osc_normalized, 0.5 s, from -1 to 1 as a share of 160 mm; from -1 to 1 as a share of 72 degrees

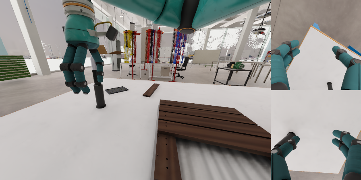R 456 -64 165, 1 0 -100, -81 59 -1, 79, tips 0 -48 145, 12 47 146, -12 48 146. L 601 376 168, 0 0 -100, 96 -29 0, 79, tips 0 49 145, 12 -48 147, -12 -48 146. Base. Head -30 20. Camera 181 -46 230, 81 -47 -34, -50 -87 0

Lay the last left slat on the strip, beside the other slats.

[0.214, -0.588, -0.130, 0.000, 0.002, 0.289, -0.10, 0.000, 0.040, 0.000, 0.000, -0.033, 0.000, 0.000, -0.031, 0.000, 0.000, 0.000, 0.000, 0.000, 0.000, 0.000, -0.27, 0.000, 0.000, 0.000, 0.000, 0.000, 0.000, 0.000, 0.000, 0.000, 0.000, 0.000, 0.000, 0.000, 0.000]
